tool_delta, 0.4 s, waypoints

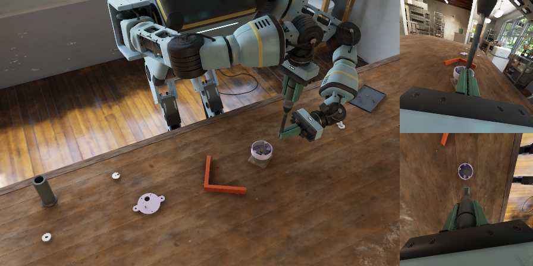R 277 705 849, 0 100 0, -60 0 80, 31. L 282 880 852, -90 3 -44, -44 0 90, 2. Base. Camera 1727, 1 72 70, 100 -1 0

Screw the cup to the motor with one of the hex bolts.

R500500499500500500469 L510500499500500500502
